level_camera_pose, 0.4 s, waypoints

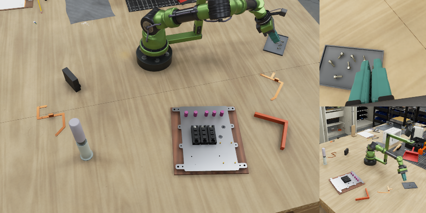R 548 953 1128, 62 78 -9, -15 0 -99, 7. Camera 1033, 0 79 61, 100 0 0
R637738532562578491485500401007

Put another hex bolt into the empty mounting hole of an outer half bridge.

R631736513532592479443501418000
